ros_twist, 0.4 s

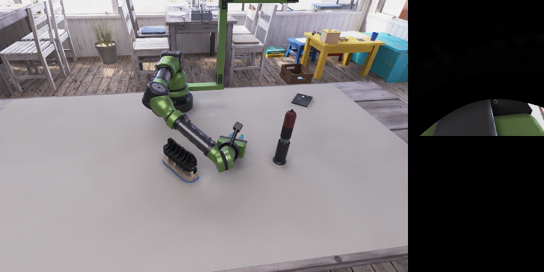R 332 218 35, -86 43 -28, -44 -90 0, 24. Camera 1067 -12 604, -80 11 -60, 13 99 1

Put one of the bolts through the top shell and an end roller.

twist: {linear: {x: 0.000, y: 0.000, z: 0.000}, angular: {x: 0.00, y: 0.00, z: 0.00}}
gripper: {position: 0.019}
